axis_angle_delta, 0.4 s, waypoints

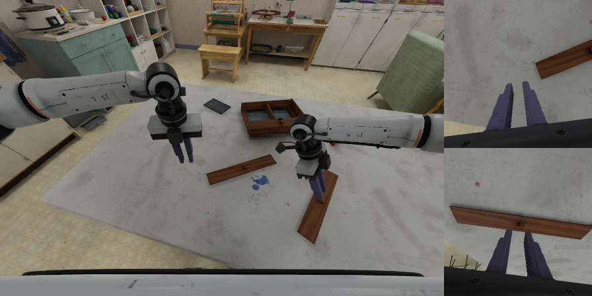R 363 -342 57, -37 -45 -82, 77 -64 0, 24. L 440 120 147, 0 0 -100, 9 -100 0, 19. Base. Head 0 50. Camera 147 0 550, 64 0 -77, 0 -100 0

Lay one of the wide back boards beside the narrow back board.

right position: -1.8 -2.0 -3.5; rotation: 0.04 -0.16 0.99 0.5
left position: 0.0 0.0 0.0
